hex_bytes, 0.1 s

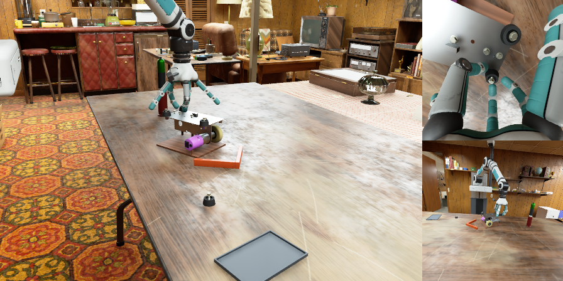R -96 324 1222, 0 100 0, -31 0 95, 38, tips 0 -27 147, 112 -36 130, 16 22 147, -16 22 146, -113 -37 129. Base. Camera 437, 0 35 94, 100 0 0

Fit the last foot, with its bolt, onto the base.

8047FD7C9800800800B9E8007ED80080080080080D80C8007F480C800800800800800800800
